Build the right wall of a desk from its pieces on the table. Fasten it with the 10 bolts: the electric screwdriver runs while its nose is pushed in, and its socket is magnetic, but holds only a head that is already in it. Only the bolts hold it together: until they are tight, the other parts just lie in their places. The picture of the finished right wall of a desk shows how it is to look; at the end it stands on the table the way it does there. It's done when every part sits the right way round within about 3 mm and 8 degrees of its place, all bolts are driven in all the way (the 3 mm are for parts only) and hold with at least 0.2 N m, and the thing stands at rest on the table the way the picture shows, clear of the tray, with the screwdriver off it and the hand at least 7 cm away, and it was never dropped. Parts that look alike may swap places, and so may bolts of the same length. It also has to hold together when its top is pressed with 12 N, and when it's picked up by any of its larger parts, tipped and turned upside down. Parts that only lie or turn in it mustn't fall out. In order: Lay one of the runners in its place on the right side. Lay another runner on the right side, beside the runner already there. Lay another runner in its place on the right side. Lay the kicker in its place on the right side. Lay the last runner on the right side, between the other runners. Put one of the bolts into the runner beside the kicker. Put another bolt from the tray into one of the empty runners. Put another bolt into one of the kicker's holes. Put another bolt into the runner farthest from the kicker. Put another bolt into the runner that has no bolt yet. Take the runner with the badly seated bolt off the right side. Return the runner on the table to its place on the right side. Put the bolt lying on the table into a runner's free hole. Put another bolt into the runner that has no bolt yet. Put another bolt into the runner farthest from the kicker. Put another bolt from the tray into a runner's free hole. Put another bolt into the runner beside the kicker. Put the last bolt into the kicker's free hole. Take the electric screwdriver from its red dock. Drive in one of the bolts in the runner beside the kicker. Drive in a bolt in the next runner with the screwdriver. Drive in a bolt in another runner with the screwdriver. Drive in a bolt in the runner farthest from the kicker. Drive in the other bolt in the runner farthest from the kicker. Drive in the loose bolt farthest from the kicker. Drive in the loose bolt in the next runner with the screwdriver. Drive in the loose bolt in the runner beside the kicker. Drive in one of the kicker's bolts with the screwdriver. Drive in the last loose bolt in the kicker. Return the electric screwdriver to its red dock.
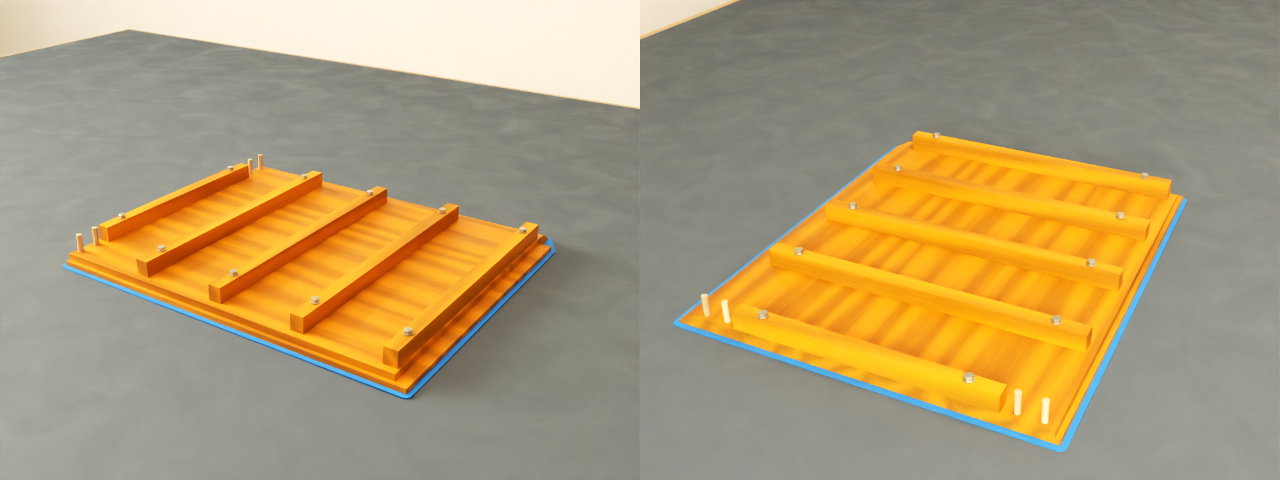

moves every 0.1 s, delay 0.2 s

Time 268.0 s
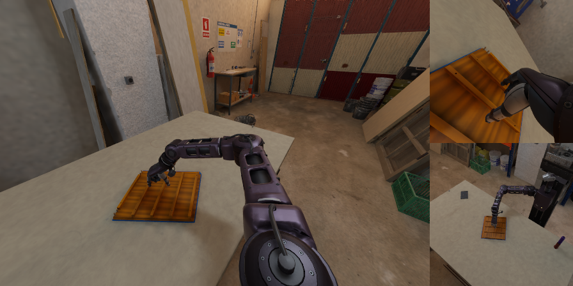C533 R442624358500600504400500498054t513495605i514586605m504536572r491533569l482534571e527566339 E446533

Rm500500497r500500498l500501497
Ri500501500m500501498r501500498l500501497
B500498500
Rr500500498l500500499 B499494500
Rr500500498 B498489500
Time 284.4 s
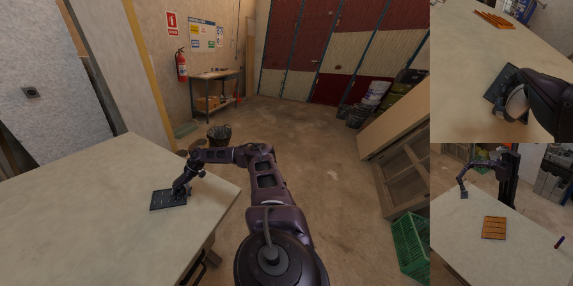C533 R467638350508595471403500475007t515526591i515553592m505537562r492534555l482533550e537573337 E446533

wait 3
R500500499
R500501499
hold
R500501499
Rt500504500i500496500
R499501499t500503499i500497499
R498501499t500505498i501495497m500500497r500500498l500500498
R497500499t500504498i501496497
R497499498r500500497
Rt500502500i500498500m500500497l501500498
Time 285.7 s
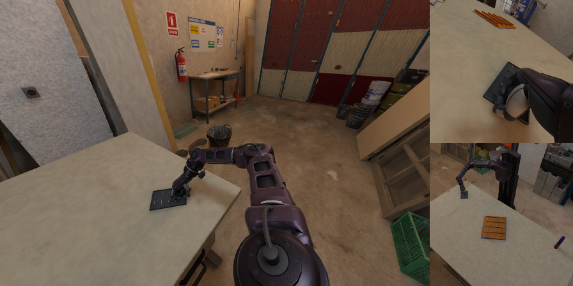C533 R467638349508595471403500475000t515531589i516548589m505537560r492534554l482533548e536573337 E446533

R500500499t500502500r499500498
R500501499t500502500i500498500m500500497r499500498l501500498
Rt500501502i500499502m500500505r500500503l500500503
R500501499t499501502i500498502r500500504
Rt499501503i500498502
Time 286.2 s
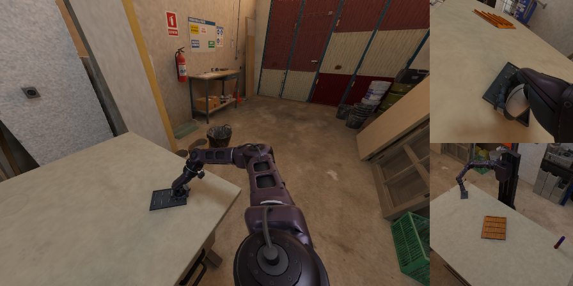C533 R466639349508595471403500475000t515534588i516546590m506537557r492533552l483533547e536573337 E446533

Rt499501502i500496500
Rt499501502
Rt499498501i500498499
Rt500501499i501495497m500500498r500500498l500500499
Rt500502499i501494497m500500497l500500498
